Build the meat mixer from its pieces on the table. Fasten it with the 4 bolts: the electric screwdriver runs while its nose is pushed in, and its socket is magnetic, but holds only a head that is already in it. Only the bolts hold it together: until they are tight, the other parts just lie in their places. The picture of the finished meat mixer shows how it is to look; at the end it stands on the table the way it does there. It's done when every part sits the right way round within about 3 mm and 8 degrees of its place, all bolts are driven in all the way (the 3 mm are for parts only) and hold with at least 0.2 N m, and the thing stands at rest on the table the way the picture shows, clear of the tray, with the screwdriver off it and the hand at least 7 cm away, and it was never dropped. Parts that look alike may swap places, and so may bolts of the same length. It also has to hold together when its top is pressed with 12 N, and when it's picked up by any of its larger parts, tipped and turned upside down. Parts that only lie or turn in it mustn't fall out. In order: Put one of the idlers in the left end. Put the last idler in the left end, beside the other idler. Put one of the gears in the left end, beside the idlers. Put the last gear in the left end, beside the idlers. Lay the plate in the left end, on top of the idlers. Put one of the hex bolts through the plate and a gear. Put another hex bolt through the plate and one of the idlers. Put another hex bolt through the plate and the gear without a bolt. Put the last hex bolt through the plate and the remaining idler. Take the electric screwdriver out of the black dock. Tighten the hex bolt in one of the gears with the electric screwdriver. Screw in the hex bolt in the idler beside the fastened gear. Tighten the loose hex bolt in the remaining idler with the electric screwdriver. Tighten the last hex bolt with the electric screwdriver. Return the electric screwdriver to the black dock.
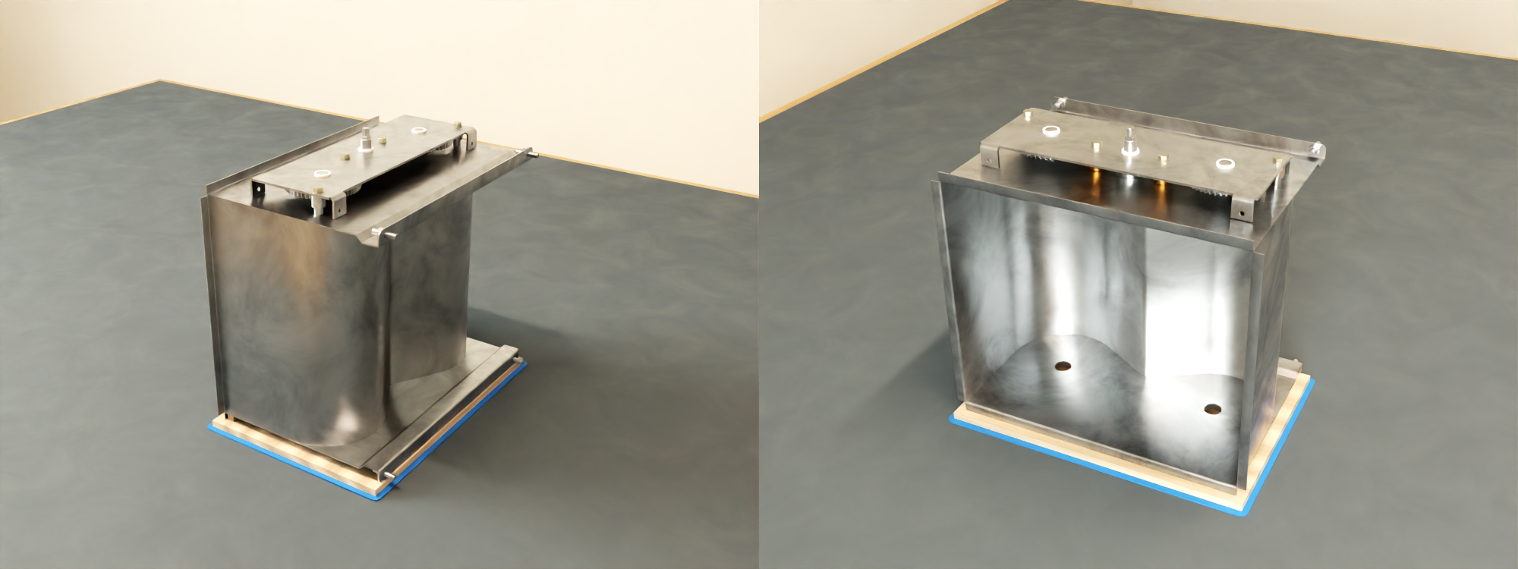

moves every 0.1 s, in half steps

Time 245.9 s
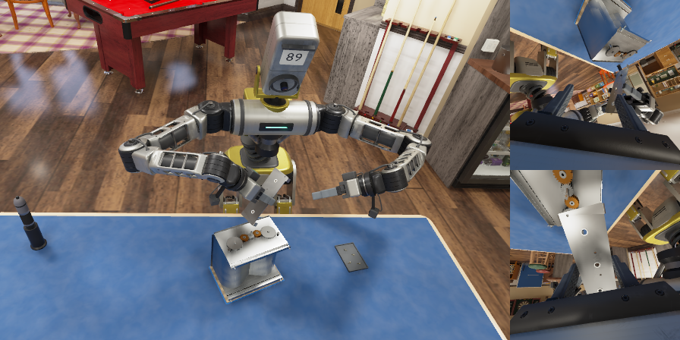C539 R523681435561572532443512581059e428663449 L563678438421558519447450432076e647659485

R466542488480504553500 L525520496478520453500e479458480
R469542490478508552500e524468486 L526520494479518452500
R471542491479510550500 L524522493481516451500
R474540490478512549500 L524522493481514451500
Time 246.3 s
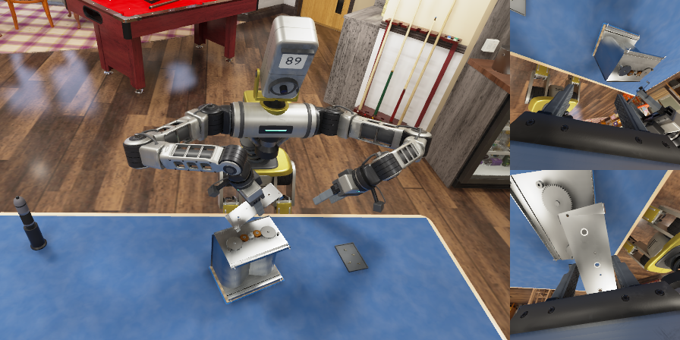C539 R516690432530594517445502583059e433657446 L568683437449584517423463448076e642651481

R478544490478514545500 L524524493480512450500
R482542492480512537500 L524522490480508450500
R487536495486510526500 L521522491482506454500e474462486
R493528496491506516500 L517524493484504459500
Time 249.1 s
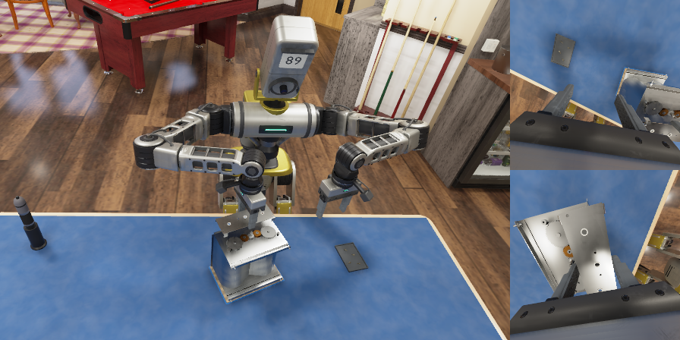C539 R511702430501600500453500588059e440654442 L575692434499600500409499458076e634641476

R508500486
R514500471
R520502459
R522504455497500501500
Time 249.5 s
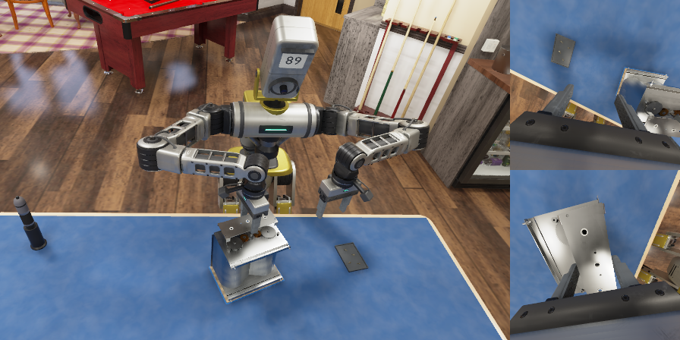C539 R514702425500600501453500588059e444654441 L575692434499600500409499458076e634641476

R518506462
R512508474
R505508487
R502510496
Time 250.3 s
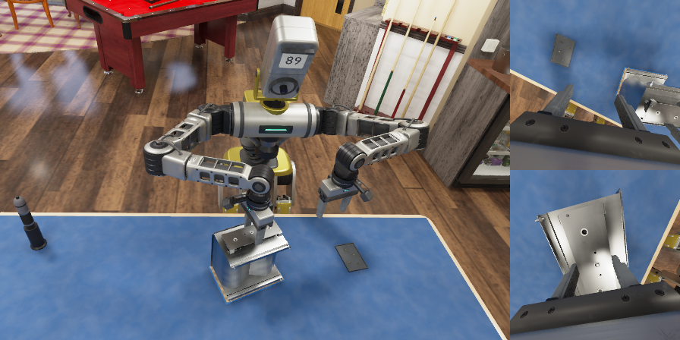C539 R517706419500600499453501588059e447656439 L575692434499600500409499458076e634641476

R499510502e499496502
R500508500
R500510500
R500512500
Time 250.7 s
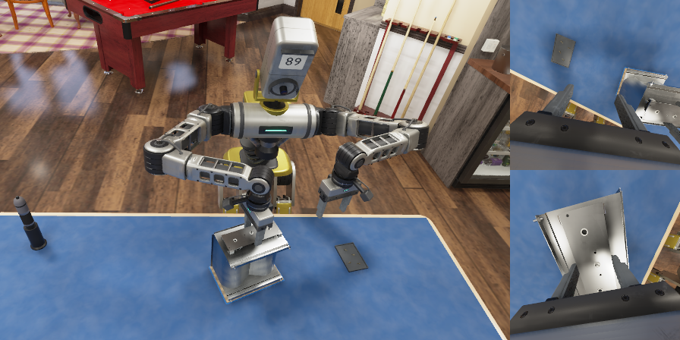C539 R517706419500600499453501588059e447655439 L575692434499600500409499458076e634641476

R500514500 L501500498
R500514500502498501500
hold
R500516500501498498500
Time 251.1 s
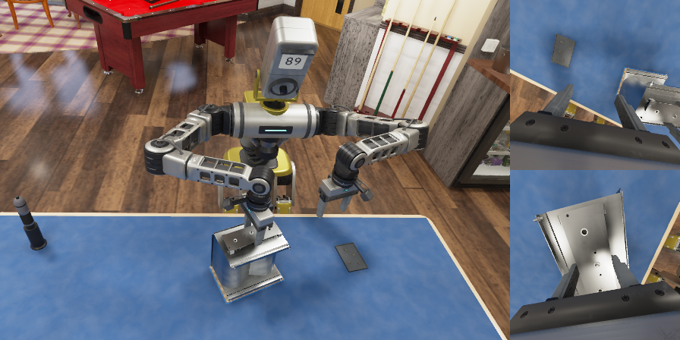C539 R517706419500600499453500588059e448655439 L575692434499600500409499458076e634641476

hold
R500516500500500500500
R500516500502502501500
R500518500502504501500
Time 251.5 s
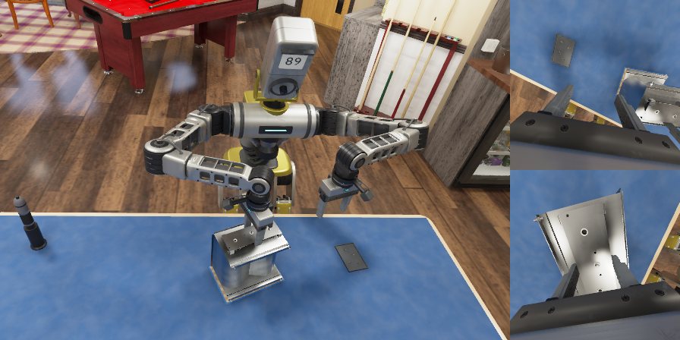C539 R517706419500600499453501588059e448656439 L575692434499600500409499458076e634641476

hold
hold
hold
R500518500501500498500
R500518500501498498500
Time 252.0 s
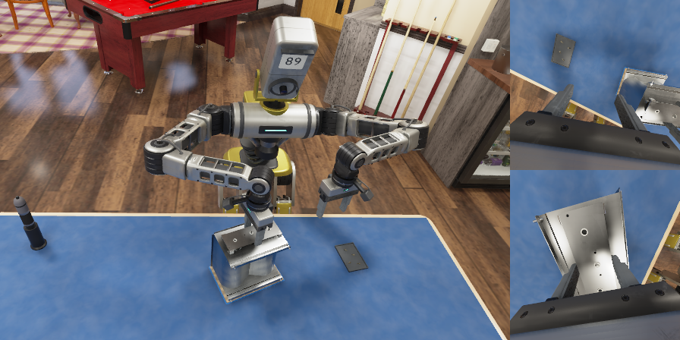C539 R517706419500600499454501589059e448656439 L575692434499600500409499458076e634641476

R500520500
hold
hold
hold
R500522500
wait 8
R500518500
R500516500
R500510500
R500506500
R502508501
R502510501
R502512501
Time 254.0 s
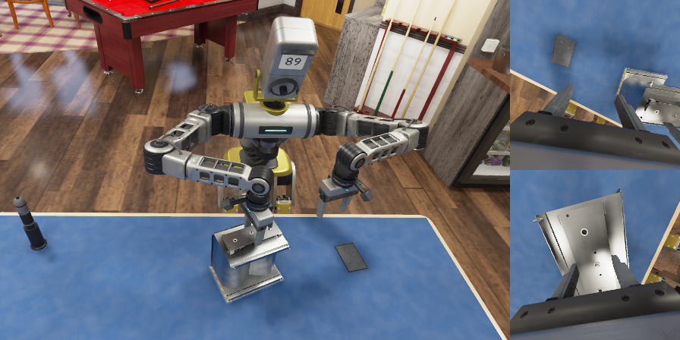C539 R517706419500600499453501588059e447656439 L575691434499600500409499458076e634641476

R502514501500498500500
R502514501500496500500
hold
R502516501
hold
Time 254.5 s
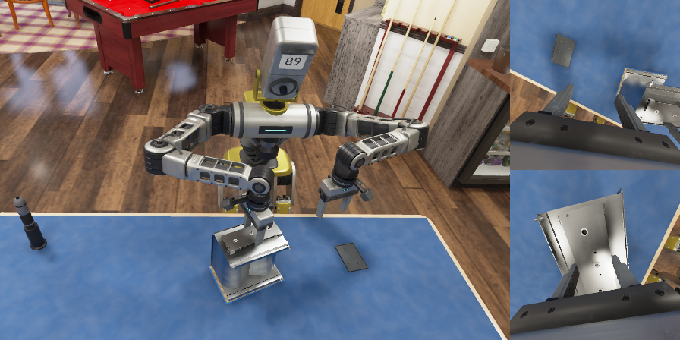C539 R517706419500600499452501588059e448656439 L575691434499600500409499458076e634641476

R502516501503502499500
R502516501503504499500
R502516501501506498500
R502518501500506500500
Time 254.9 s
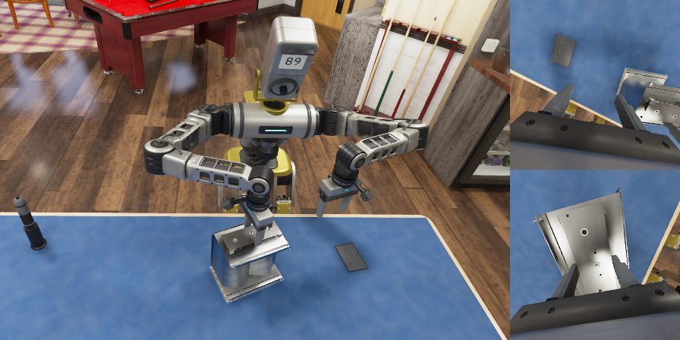C539 R517706419500600499455501589059e447656439 L575692434499600500409499458076e634641476

hold
R502518501503500499500
R502518501501496498500
R502518501501494498500
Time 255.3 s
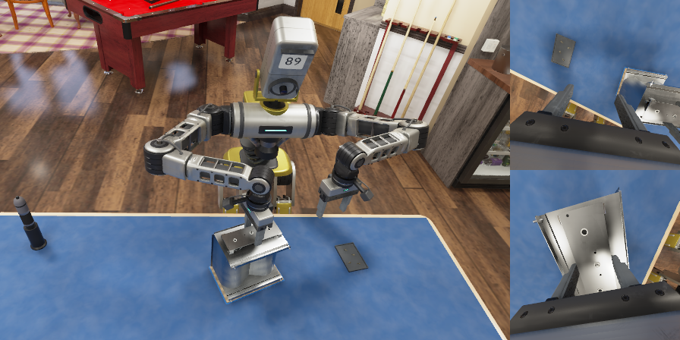C539 R517706419500600499454501589059e448656439 L575691434499600500409499458076e634641476

R500520500
hold
hold
hold
R500522500
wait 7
R500520500
R500516500
R500512500
R500508500
R500506500500502500500
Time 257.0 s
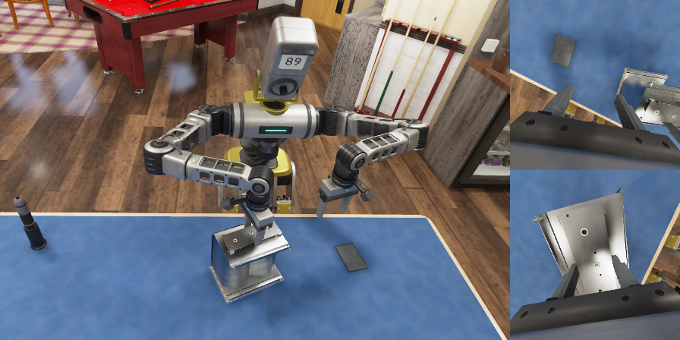C539 R517706419500600499453501588059e447656439 L575692434499600500409499458076e634641476

R500508500
R500512500500500500500
R500514500
R500514500502496501500
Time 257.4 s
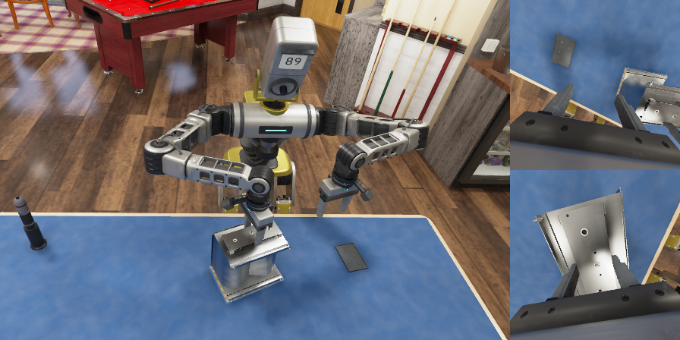C539 R517706419500600499453501588059e447656439 L575691434499600500409499458076e634641476

hold
R500516500501496498500
R498516499501498498500
R498516499500502500500
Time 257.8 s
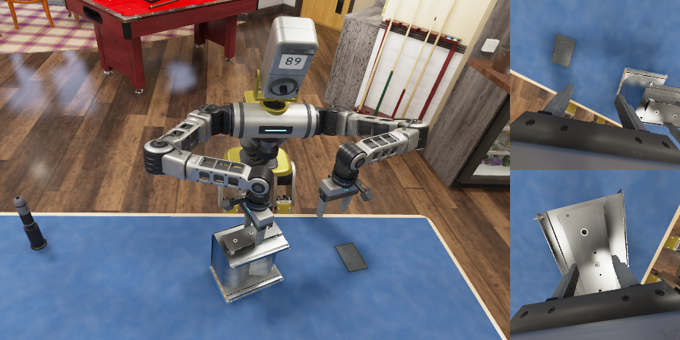C539 R517706419501600499452501588059e447656439 L575691434499600500409499458076e634641476

R498516499502504501500
R498516499502506501500
R498518499500506500500
R498518499500504500500
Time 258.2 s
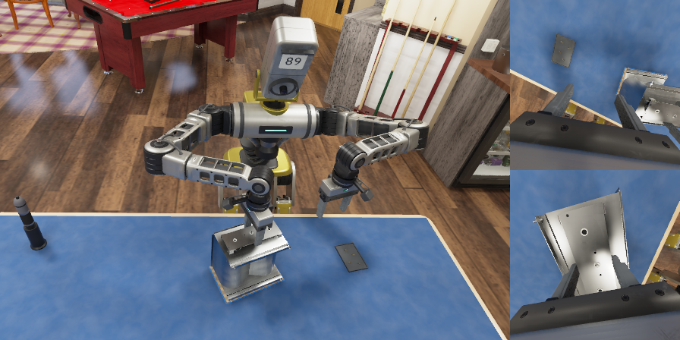C539 R517706419500600499455501589059e447656439 L575691434499600500409499458076e634641476

hold
R500518500502498501500
R500518500500496500500
R500520500500494500500
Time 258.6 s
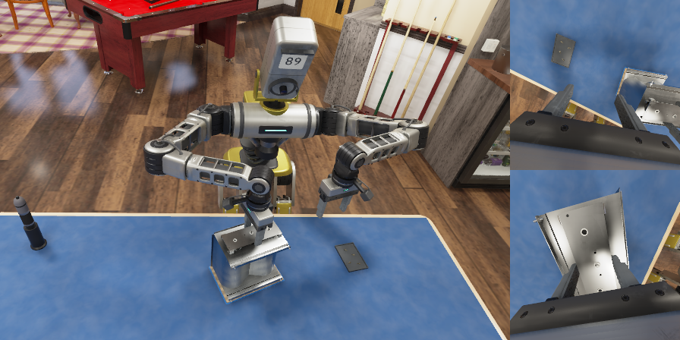C539 R517706419500600499454501589059e447656439 L575691434499600500409499458076e634641476

hold
hold
R500520500503500499500
R500522500503502499500
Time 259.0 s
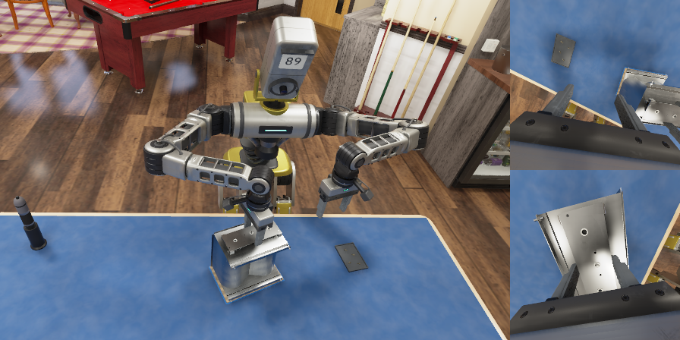C539 R517706419500600499453501588059e447656439 L575691434499600500409499458076e634641476

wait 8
R500518500
R500516500
R500510500
R500506500
hold
R499510502
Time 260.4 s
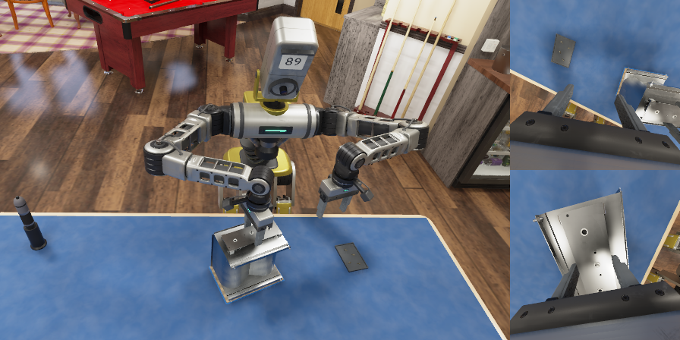C539 R517706419500600500453500588059e447656439 L575692434499600500409499458076e634641476

R499512502
R499514502500498500500
R499514502500496500500
R499516502
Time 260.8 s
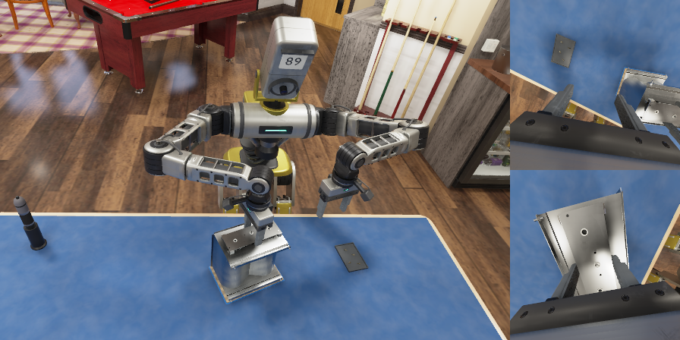C539 R517706419500600499452501588059e447656439 L575691434499600500409499458076e634641476

hold
hold
R499516502502502501500
R499518502502504501500
R499518502502506501500
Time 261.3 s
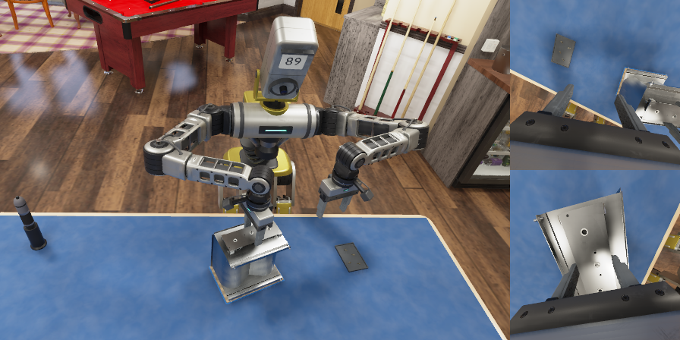C539 R517706419500600499453501588059e447656439 L575692434499600500409499458076e634641476

R499518502503506499500
hold
R499518502502500501500
R499518502502496501500
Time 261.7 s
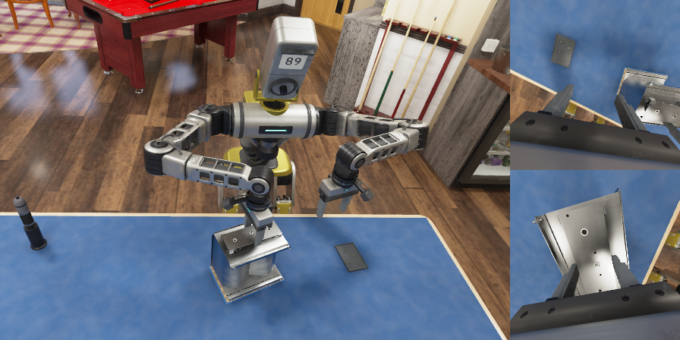C539 R517706419500600499455501589059e447656439 L575692434499600500409499458076e634641476

R500520500500494500500
hold
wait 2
R500522500
R500522500503502499500
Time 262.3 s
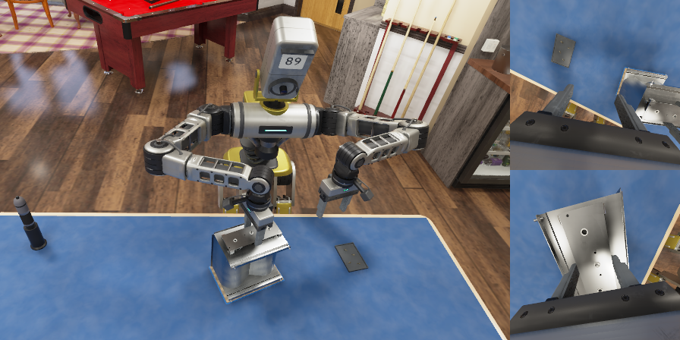C539 R517706419500600499453501588059e447656439 L575691434499600500409499458076e634641476

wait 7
R500520500
R500518500
R500514500
R500508500
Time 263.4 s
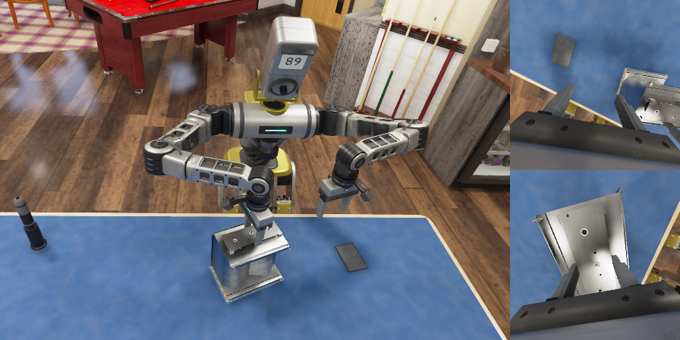C539 R517706419500600499454501589059e447656439 L575692434499600500409499458076e634641476

R500506500
R501510498
R501512498500498500500
R501514498
R501514498500496500500
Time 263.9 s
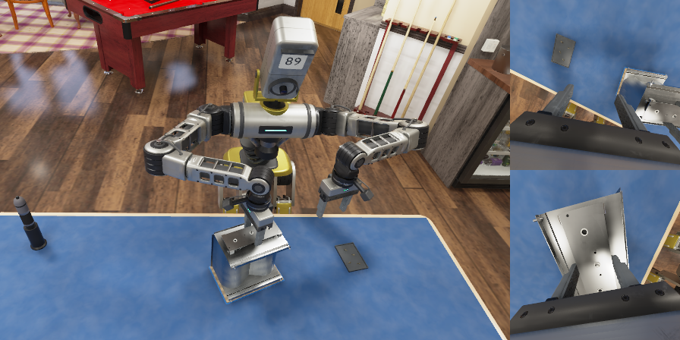C539 R517706419500600500453500588059e448656439 L575691434499600500409499458076e634641476

hold
R501516498
hold
R501516498500502500500
R501516498500504500500
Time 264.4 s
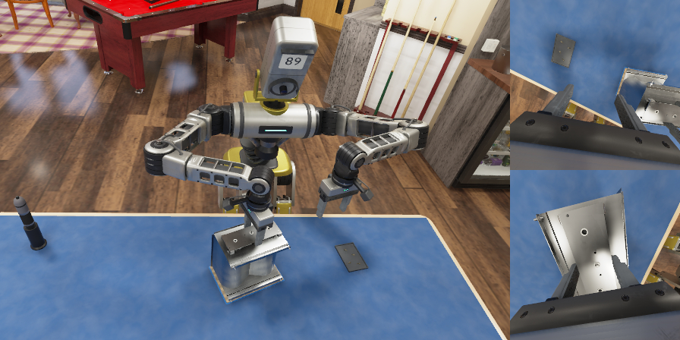C539 R517706419500600499452501588059e448656439 L575691434499600500409499458076e634641476

R501516498501504498500
R501518498501506498500
hold
hold
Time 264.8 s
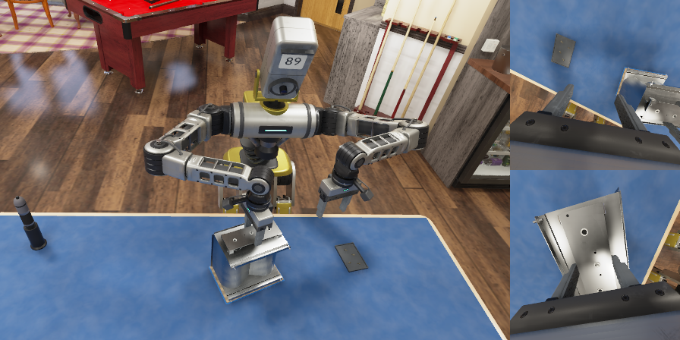C539 R517706419500600499455501589059e447656439 L575691434499600500409499458076e634641476

R500518500500498500500
R500518500500494500500
R500520500
hold
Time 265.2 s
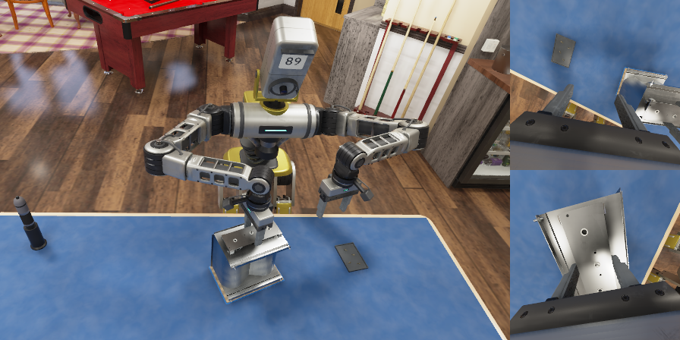C539 R517706419500600499453501588059e447656439 L575691434499600500409499458076e634641476

hold
hold
R500522500
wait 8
R500518500
R500514500
R500508500
R500500500
R500492500
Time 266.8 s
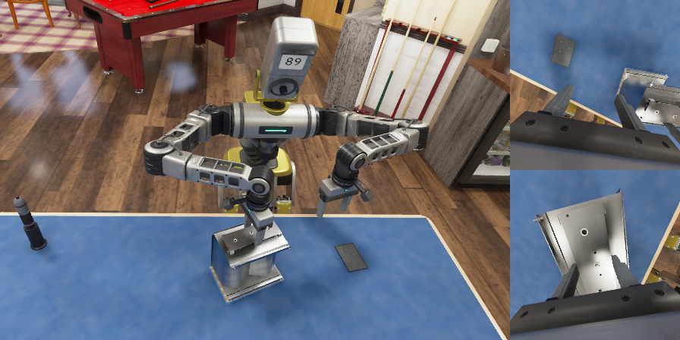C539 R517706419500600499453501588059e447656439 L575692434499600500409499458076e634641476

R500486500500502500500
R502482501
R501482503
R494484511
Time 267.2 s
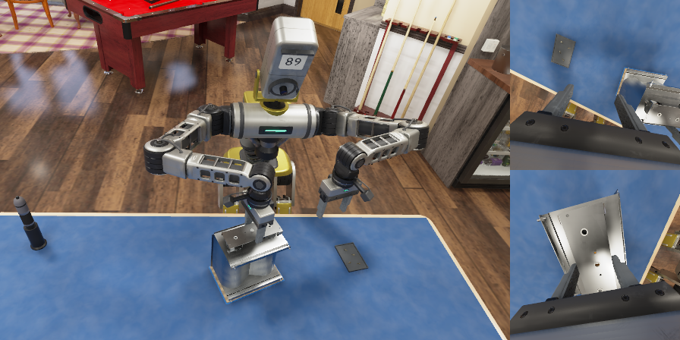C539 R517703419500600499454501589059e448655439 L575691434499600500409499458076e634641476

R487490523
R482494538
R477498547
R479500543503500499500e473494512
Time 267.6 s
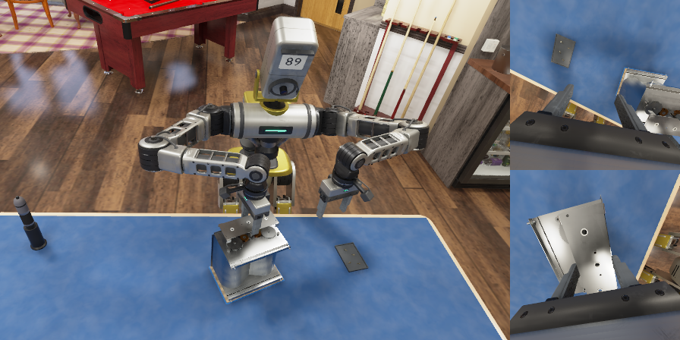C539 R513702426500600499454501589059e443654441 L575692434499600500409499458076e634641476

R484500533
R492500518
hold
hold
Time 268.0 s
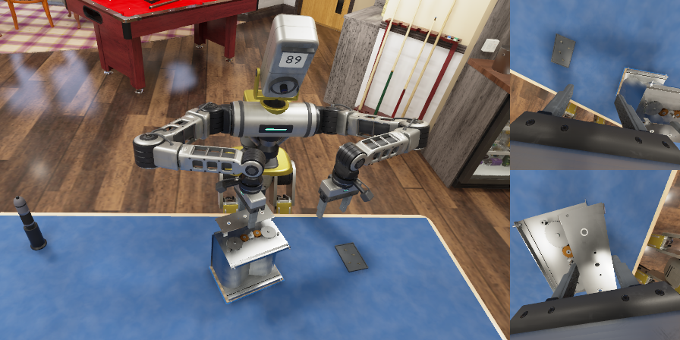C539 R511702431500600500454500589059e440653443 L575692434499600500409499458076e634640476

hold
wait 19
R504500493
R508500482
R516500467
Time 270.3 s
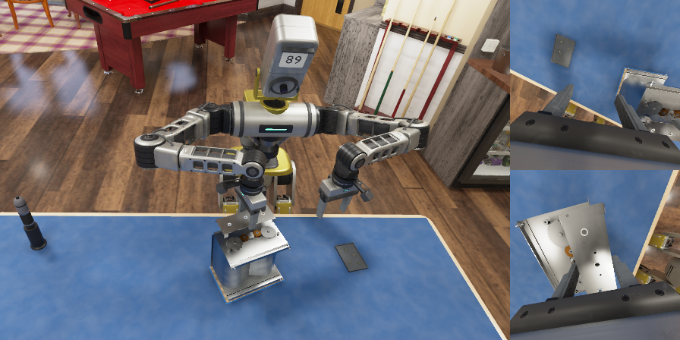C539 R512702429500600500454500589059e441654442 L575692434499600500409499458076e634640476

R522502455498500499500
R522504455
R517508464
R511510476497498501500
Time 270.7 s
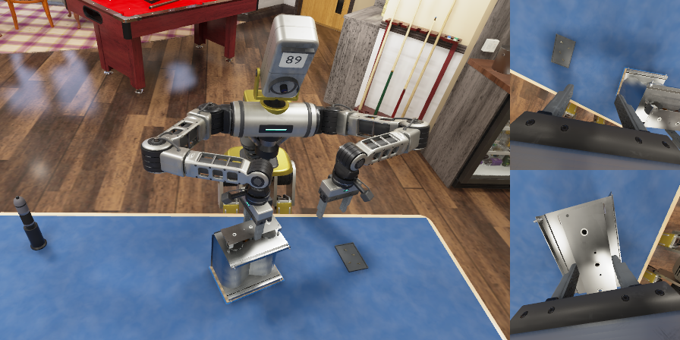C539 R516703420501600500454500589059e447654439 L575692434499600500409499458076e634640476

R504510489
R501508498500500500500
R499508502
R500510500
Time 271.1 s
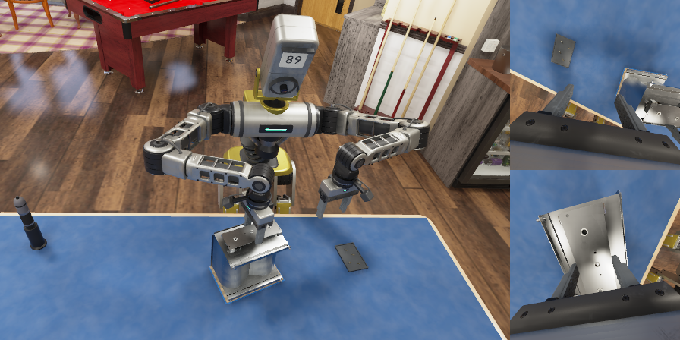C539 R517705419500600499453501588059e447655439 L575692434499600500409499458076e634640476

R500510500
R500508500
R500508500
R500510500
